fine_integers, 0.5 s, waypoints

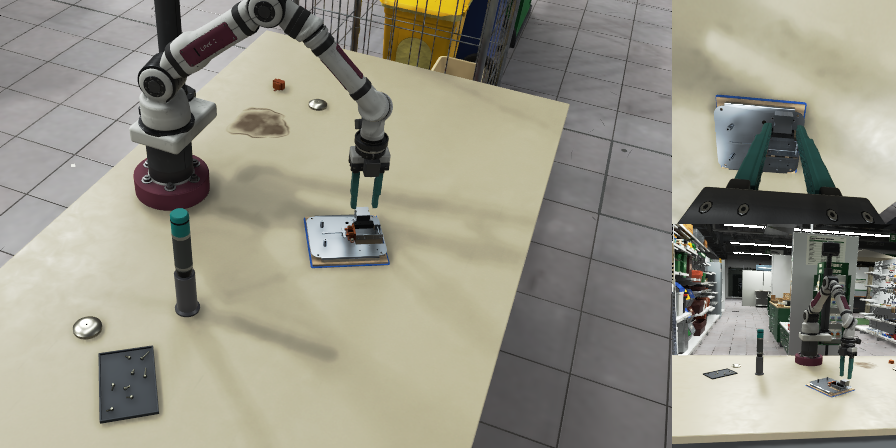R 445 68 827, 0 0 -100, 88 48 0, 35. Camera 786 -1160 1820, -24 73 -64, 93 36 7
44498,6822,82682,-15991,-27030,-76,3543

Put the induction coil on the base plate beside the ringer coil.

39856,13277,89029,-13620,-27488,662,4016
